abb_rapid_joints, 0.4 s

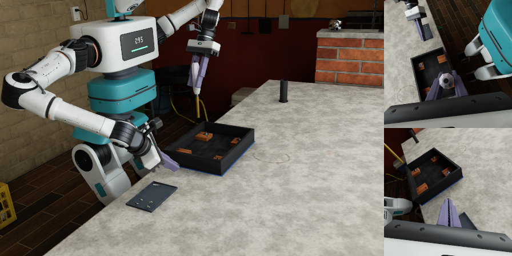R joints 73 75 -101 101 -49 44 -47, 429 -243 60, 15 70 -70, 73 -56 -39, 2. L joints 128 43 -117 121 -50 56 140, 345 64 250, -9 -42 -90, -98 21 0, 28. Torso joints 341. Base. Camera 1050 -1151 637, -48 80 -38, 87 49 -5
T_ROB_R: MoveAbsJ [73.4,75.0,-101.0,101.1,-49.0,43.5,-47.4], vmax, fine, tool0;
T_ROB_R: g_MoveTo 1.8;
T_ROB_L: MoveAbsJ [127.7,43.0,-117.4,121.2,-50.2,56.4,140.0], vmax, fine, tool0;
T_ROB_L: g_MoveTo 28.2;
Set_torso [341.4];
Set_base [0.0,0.0,0.0];

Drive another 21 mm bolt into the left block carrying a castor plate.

T_ROB_R: MoveAbsJ [57.0,73.6,-91.1,93.4,-20.5,46.9,-91.5], vmax, fine, tool0;
T_ROB_R: g_MoveTo 0.2;
T_ROB_L: MoveAbsJ [123.2,26.1,-113.3,108.7,-48.2,53.0,143.8], vmax, fine, tool0;
T_ROB_L: g_MoveTo 0.0;
Set_base [0.0,-0.1,0.0];
